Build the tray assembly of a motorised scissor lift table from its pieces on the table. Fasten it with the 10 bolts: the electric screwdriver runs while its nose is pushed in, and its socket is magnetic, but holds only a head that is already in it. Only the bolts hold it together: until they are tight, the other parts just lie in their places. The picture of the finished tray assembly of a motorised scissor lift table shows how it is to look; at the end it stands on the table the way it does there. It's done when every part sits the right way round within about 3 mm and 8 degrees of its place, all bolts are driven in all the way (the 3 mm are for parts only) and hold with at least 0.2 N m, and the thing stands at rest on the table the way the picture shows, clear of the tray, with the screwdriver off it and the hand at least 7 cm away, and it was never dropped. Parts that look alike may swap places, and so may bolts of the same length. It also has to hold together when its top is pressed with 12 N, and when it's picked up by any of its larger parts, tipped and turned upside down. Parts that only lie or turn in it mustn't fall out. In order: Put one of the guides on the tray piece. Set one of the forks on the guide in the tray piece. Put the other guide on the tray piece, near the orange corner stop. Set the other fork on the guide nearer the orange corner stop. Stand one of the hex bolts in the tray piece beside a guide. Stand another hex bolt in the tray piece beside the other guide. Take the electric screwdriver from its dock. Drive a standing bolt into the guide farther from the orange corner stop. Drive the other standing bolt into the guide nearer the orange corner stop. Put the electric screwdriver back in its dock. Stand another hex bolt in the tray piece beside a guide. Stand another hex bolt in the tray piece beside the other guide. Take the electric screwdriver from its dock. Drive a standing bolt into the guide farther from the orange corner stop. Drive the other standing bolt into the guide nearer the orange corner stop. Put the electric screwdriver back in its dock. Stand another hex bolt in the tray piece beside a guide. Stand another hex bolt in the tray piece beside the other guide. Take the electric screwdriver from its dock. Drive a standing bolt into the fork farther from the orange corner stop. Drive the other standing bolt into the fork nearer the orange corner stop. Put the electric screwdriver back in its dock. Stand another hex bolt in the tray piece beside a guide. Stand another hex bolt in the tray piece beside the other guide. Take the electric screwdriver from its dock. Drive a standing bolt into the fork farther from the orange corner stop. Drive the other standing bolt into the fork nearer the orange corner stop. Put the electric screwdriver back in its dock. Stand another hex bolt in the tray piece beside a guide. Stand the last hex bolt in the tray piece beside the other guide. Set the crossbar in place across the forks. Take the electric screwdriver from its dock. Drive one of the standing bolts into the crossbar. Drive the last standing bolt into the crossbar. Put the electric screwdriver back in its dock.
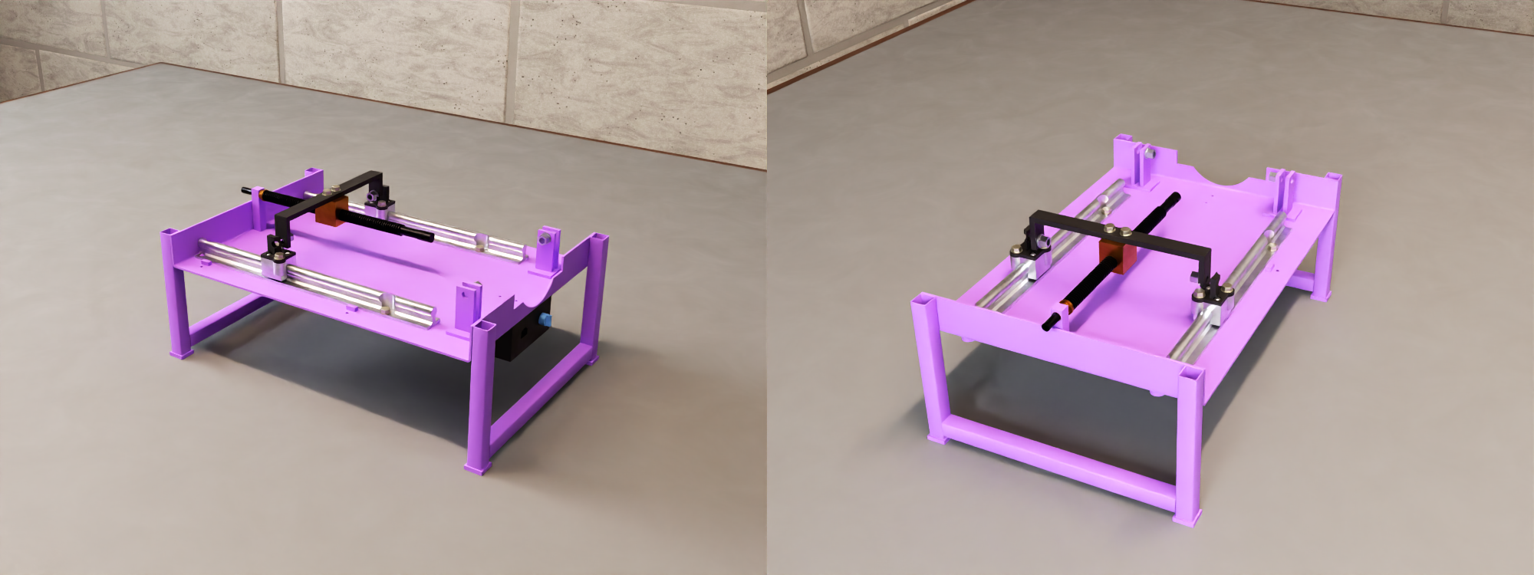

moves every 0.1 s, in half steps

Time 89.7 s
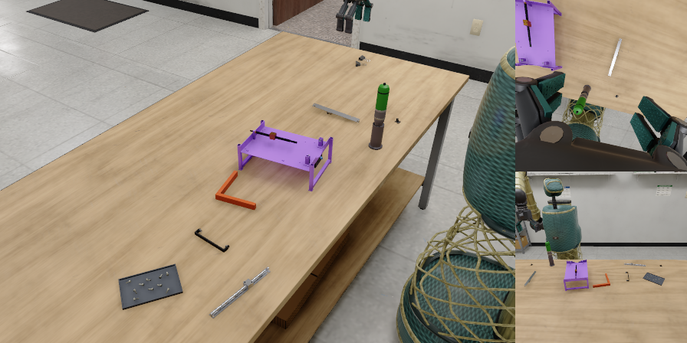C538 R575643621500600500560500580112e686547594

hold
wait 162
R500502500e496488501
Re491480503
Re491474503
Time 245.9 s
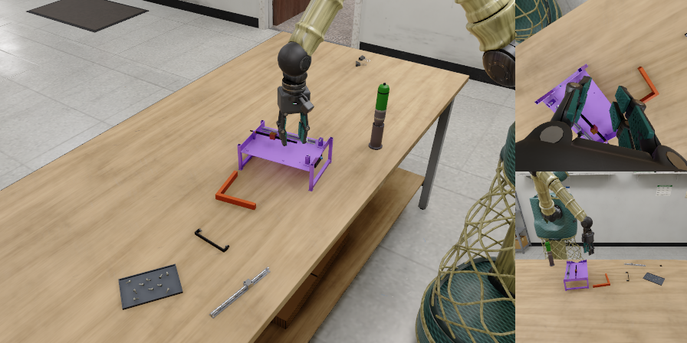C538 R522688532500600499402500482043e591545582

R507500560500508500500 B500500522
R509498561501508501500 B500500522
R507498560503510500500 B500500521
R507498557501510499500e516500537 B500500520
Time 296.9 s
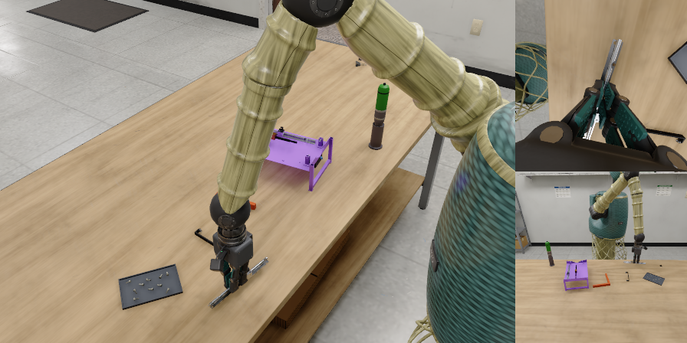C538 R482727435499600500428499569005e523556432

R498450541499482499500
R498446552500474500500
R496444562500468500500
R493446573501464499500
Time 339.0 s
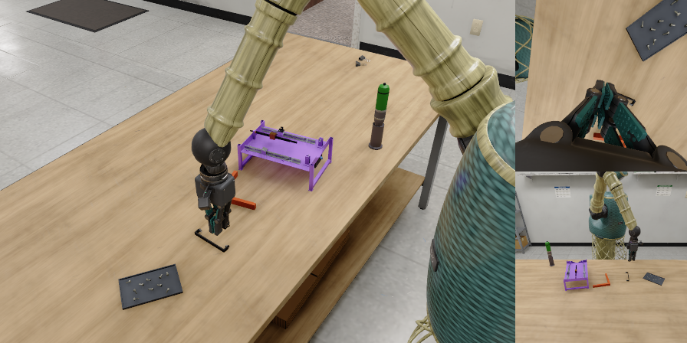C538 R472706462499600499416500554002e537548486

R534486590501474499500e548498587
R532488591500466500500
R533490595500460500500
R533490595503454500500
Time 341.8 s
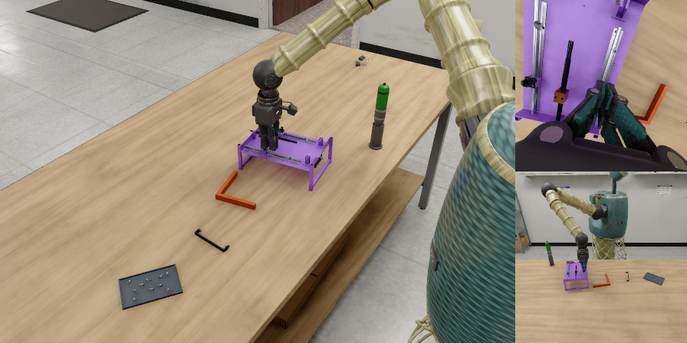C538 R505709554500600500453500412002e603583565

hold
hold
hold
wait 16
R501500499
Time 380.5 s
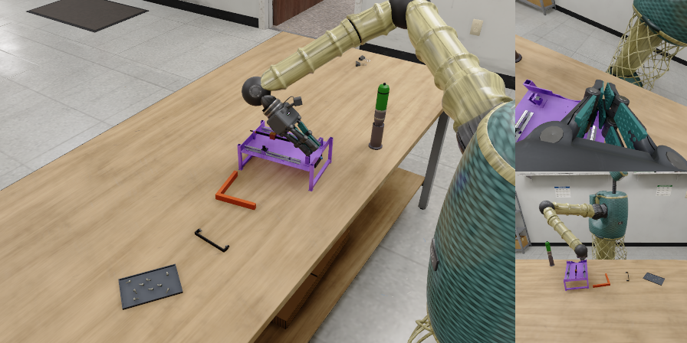C538 R536704540568563463452500412005e603613575

R500506500
hold
hold
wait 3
R499500499500500500514
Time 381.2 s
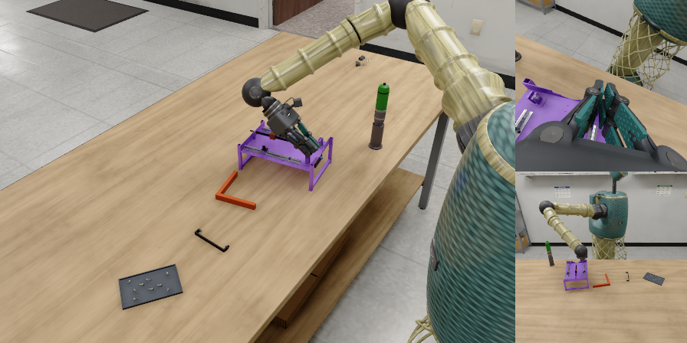C538 R536705540568563463452500412005e603614575

R500500497500500500511
hold
hold
hold
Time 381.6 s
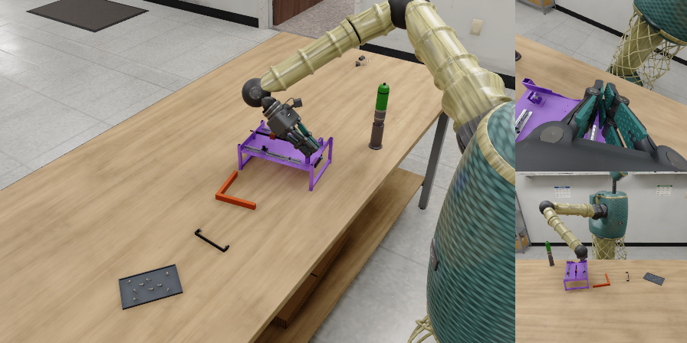C538 R536705540568563463452500412007e602613575

hold
R500498500
hold
hold
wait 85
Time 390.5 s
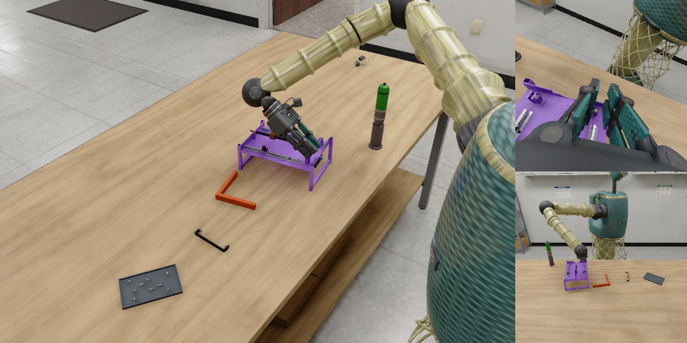C538 R536705540568563463452500412017e603614575

R500496497
R500494497
R499488499
R496480499
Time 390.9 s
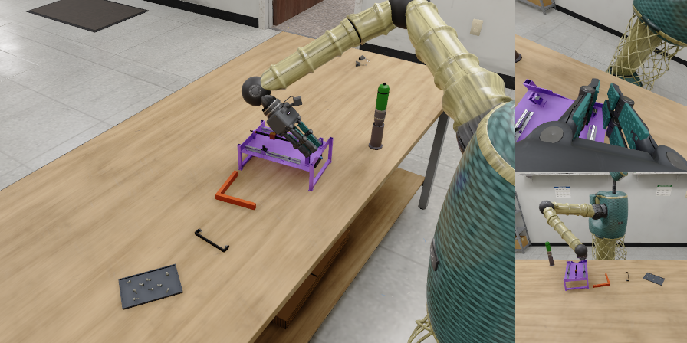C538 R536703540568563463452500412017e603613575

R489474494503502500500
R480472488504502501500e493490496
R469470482506504503500
R461468477506506503500
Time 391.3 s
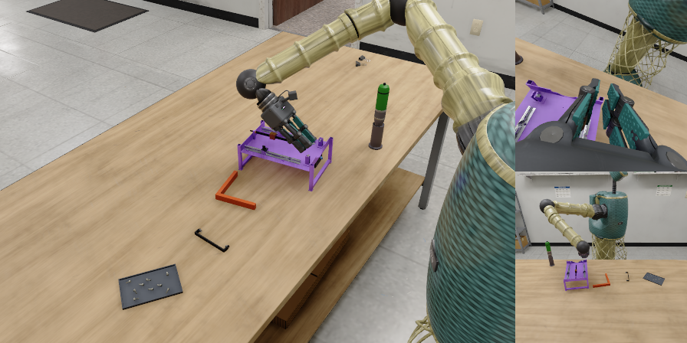C538 R530697537566565463450502413017e601611574

R448468466507506504500
R436472459508508506500
R429480452510510507500
R423490446511512509503
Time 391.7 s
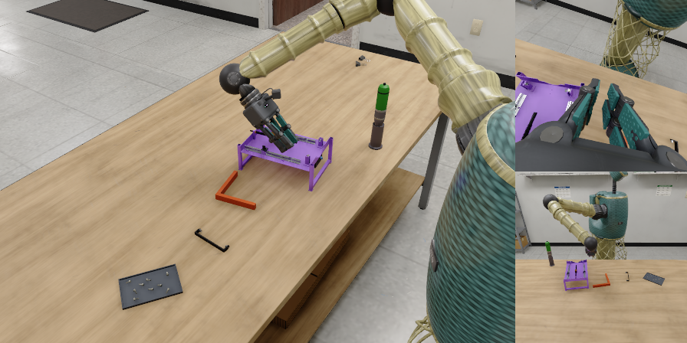C538 R515692528561571464445506417017e590602569

R425496442511514509500
R429496438511514509500
R436500434511514509495
R438502429510514510500e448482472
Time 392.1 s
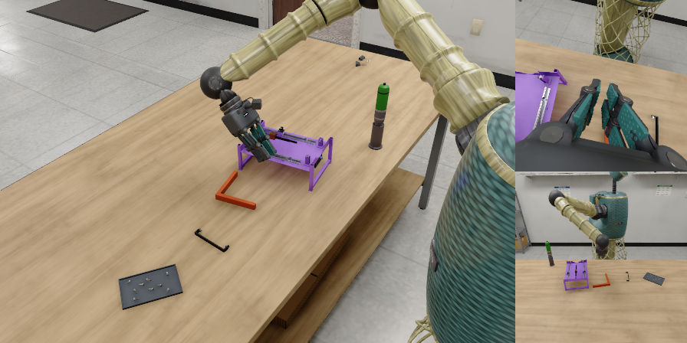C538 R500691515554577465436510423015e575594562

R443508427508514509500
R448510423508514509500
R451514420510514510500
R451514417508514511500
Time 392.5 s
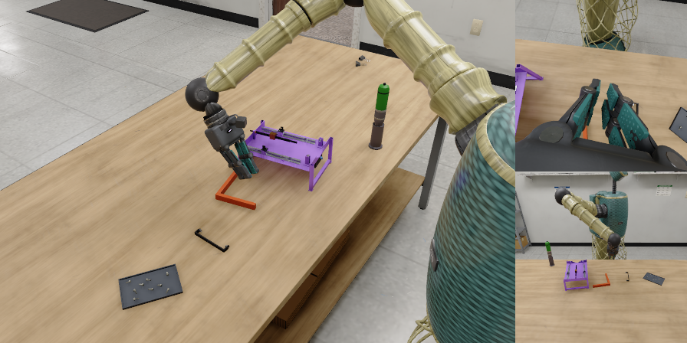C538 R488694498545583466429511431014e563590554

R449516421507514510503
R446520427508516509500
R442520425507516510496
R439520422507516510495e444496456
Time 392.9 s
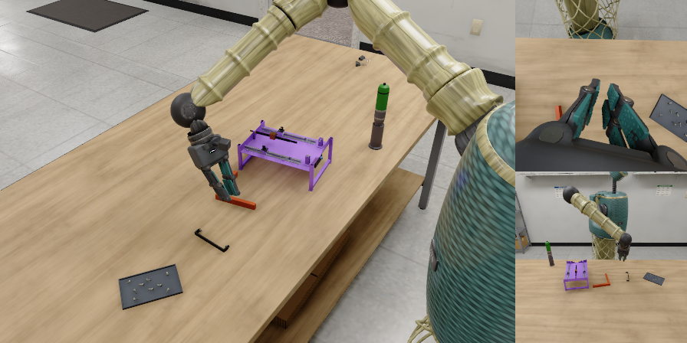C538 R477698483538586467422510438016e550587545

R436524425507516510500
R436532434507514510500
R439538437507516510500
R440538435505516511500
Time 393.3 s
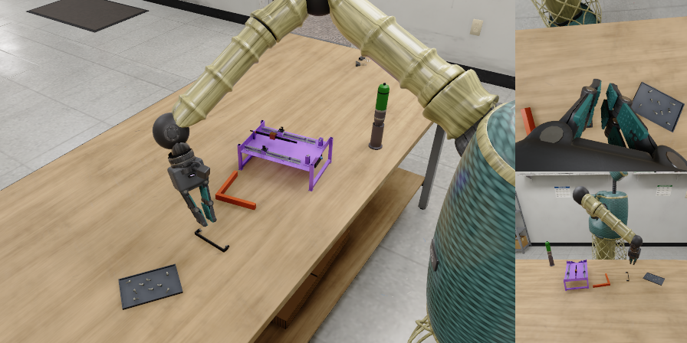C538 R463705468529590468415509448012e536587533

R442540437505516511500
R445544437505516511503
R446544444504514510500
R449544449504514510495
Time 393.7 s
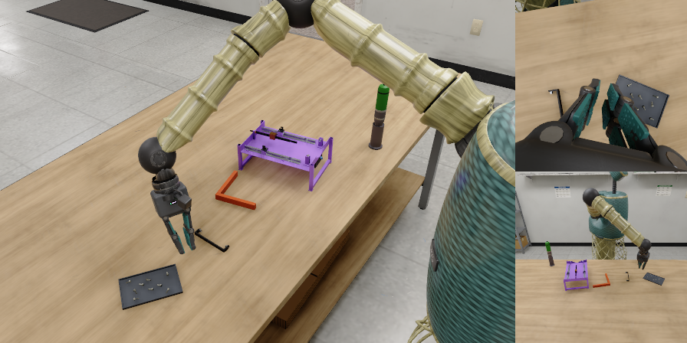C538 R449715453518594470409504459015e524590521

R453544457503514509500
R463544464504510507500
R471542473503508506500
R479538478501506504500
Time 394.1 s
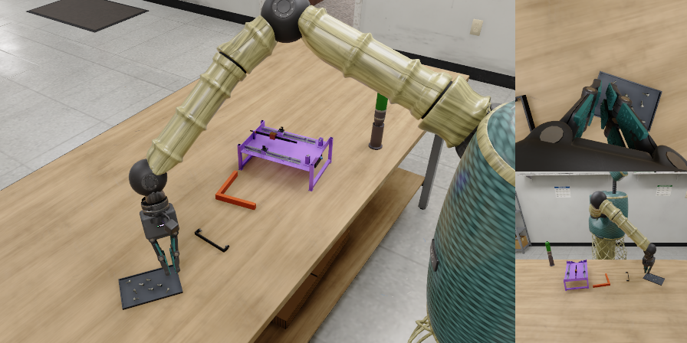C538 R441725446512595471406502466011e515595512

R486530488
R494524494500502503500
R497518497
R499510499
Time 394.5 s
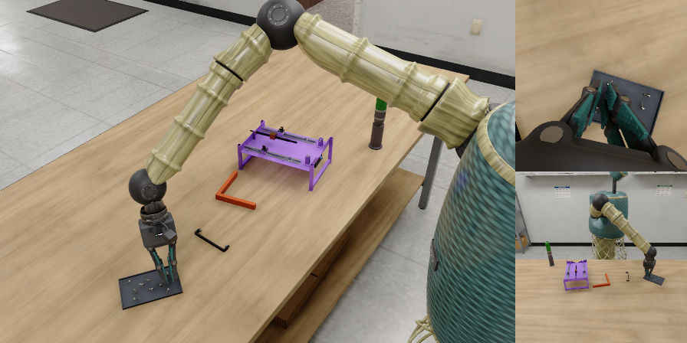C538 R439729445511595471406500467011e513598509

hold
R500502500
hold
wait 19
R499500499
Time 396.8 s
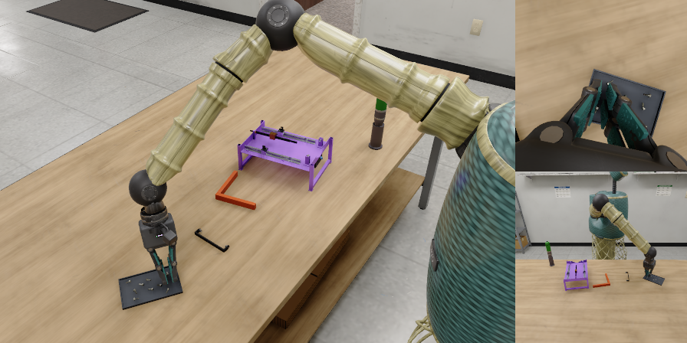C538 R439730445510595471406500467011e512598509

R497502500
R499506501
R500508500
R500508500
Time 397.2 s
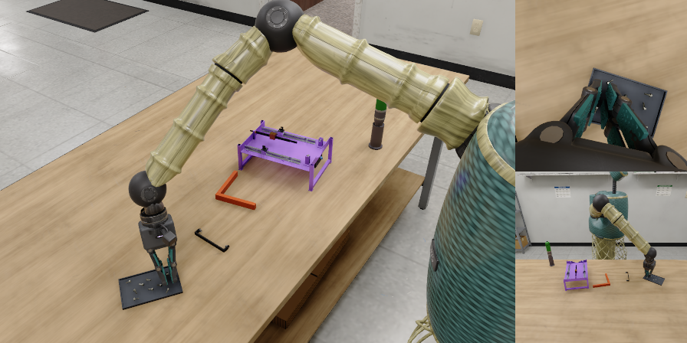C538 R439731445511595471406500467011e512599509

R499508499
R499508499
R499506499
R500500500
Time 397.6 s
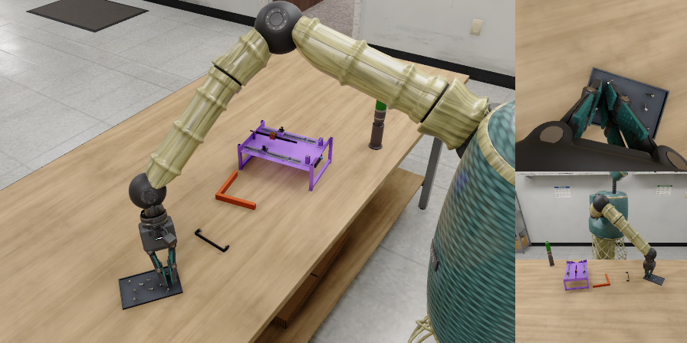C538 R439732445510595471406500467011e511600509

hold
hold
hold
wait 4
R501500499500500500494
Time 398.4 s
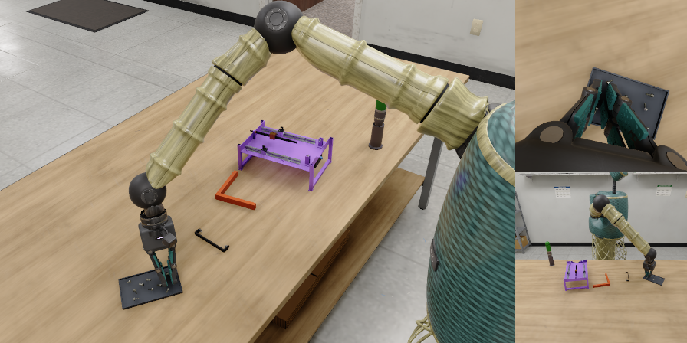C538 R438732445510595471406500467011e512600509

R501500499500500500494
R500500500500500500490
hold
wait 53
R501498499
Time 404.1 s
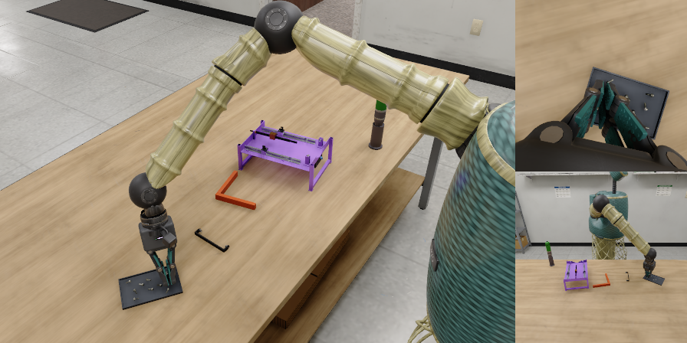C538 R439732445510595471406500467005e512600509

R500494500
R500486500
R503478500501502499500
R506474503501508496500
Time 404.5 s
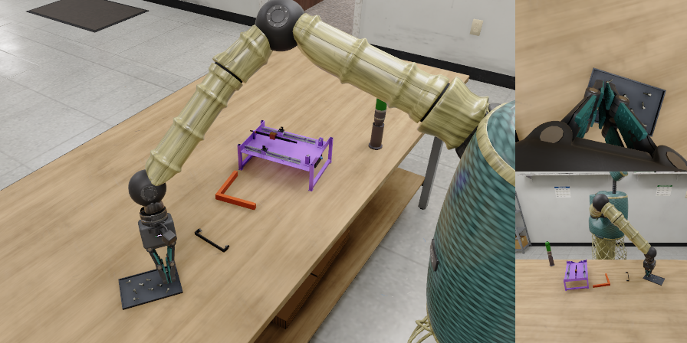C538 R439729445510595471405501468005e512598509

R508470511502514493500
R514466520502522490500
R521464524504530487500
R528464529506538483500
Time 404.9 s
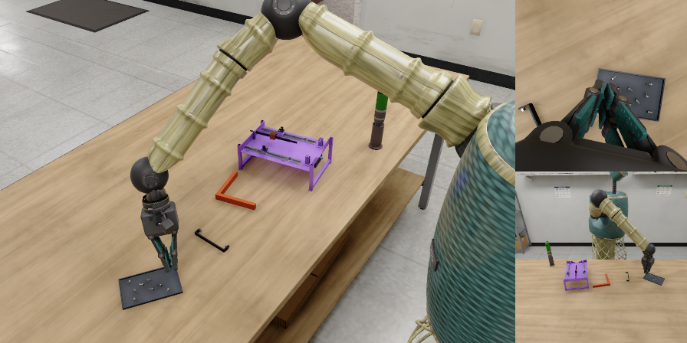C538 R441723448512595471402506481005e516591510

R530464535507546479500
R537464542508552476500
R543464548509558475500
R546464548512560472500
